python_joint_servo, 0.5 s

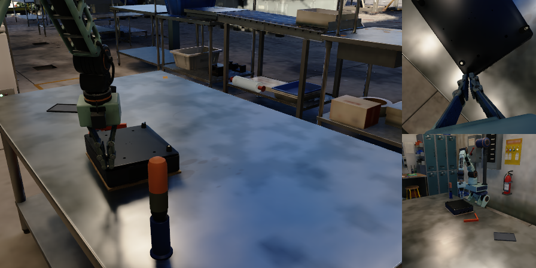R joints -13 27 26 115 -14 32 -15, 412 289 87, 8 15 -99, 88 -47 1, 4. Torso joints 282. Base. Camera 84 -580 532, 54 75 -38, 81 -59 -1
arm.servo_j([-0.225, 0.474, 0.456, 2.004, -0.244, 0.559, -0.256])
arm.gripper.move(0.004)
torso.move(0.282)
base.move(0.000, 0.000, 0.000)

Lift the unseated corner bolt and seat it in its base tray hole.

arm.servo_j([-0.251, 0.467, 0.397, 1.998, -0.124, 0.560, -0.016])
arm.gripper.move(0.000)
